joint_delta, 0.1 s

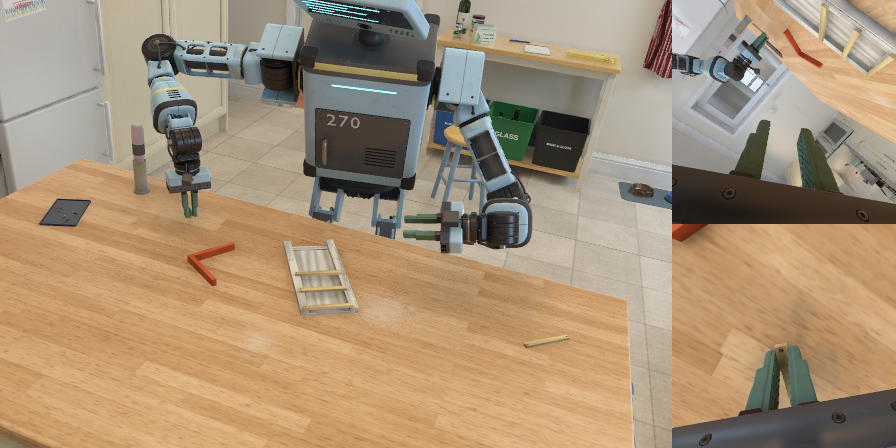R joints 87 94 -96 128 71 -60 5, 295 -431 811, 3 5 -100, 54 -84 -3, 11. L joints 50 32 -15 91 114 -83 -40, 490 160 968, -6 -98 -18, 87 4 -48, 30. Torso joints 436. Base. Camera 1777 118 1665, -87 -9 -48, -14 99 8

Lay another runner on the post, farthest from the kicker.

R518499532523558521520489 L533481472461507473520500 B500500500
